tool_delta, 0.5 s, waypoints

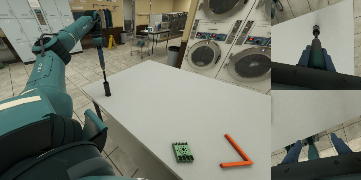R 438 348 -64, 0 100 0, 58 0 -81, 78. L -212 216 639, 3 100 1, -29 -1 96, 29. Base. Head 44 36. Camera 511, 0 59 81, 100 0 0

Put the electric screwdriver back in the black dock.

R500500500 L503498564500500500471 B500500500 E500500
